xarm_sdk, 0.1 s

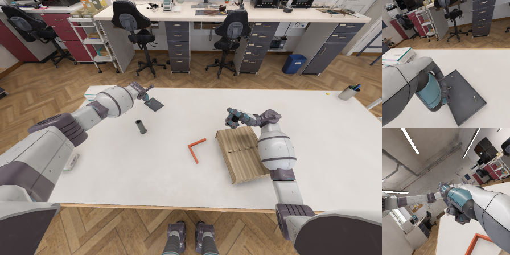R 474 -159 264, -70 69 -15, 63 71 32, 0, tips 86 116 98, 31 46 91, 7 37 75. L 894 361 35, 8 -22 -97, -78 -62 7, 0, tips 24 -50 133, 28 -66 135, 9 -56 78. Base. Camera 124 1 762, 59 1 -81, 2 -100 0
right.set_servo_cartesian([473.7, -159.4, 264.5, 115.0, -69.5, -158.2])
right.set_gripper_position(0)
right.move_thumb(86.5, 116.1, 97.9)
right.move_index(31.1, 46.3, 90.9)
right.move_middle(6.9, 37.2, 75.2)
left.set_servo_cartesian([894.3, 361.1, 34.8, 175.9, -12.9, -50.8])
left.set_gripper_position(0)
left.move_thumb(24.2, -49.6, 132.7)
left.move_index(28.1, -65.5, 135.1)
left.move_middle(8.9, -55.9, 78.4)
base.move(0.0, 0.0, 0.0)

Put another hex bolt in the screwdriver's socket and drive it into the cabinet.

right.set_servo_cartesian([473.3, -159.1, 264.7, 116.6, -69.2, -159.6])
right.move_thumb(83.0, 118.4, 98.7)
right.move_index(31.4, 46.8, 85.7)
right.move_middle(7.7, 41.0, 72.5)
left.set_servo_cartesian([872.9, 323.4, 50.2, 170.4, -18.9, -53.8])
left.move_thumb(24.9, -53.1, 131.0)
left.move_index(28.5, -63.1, 134.1)
left.move_middle(8.9, -56.0, 78.4)
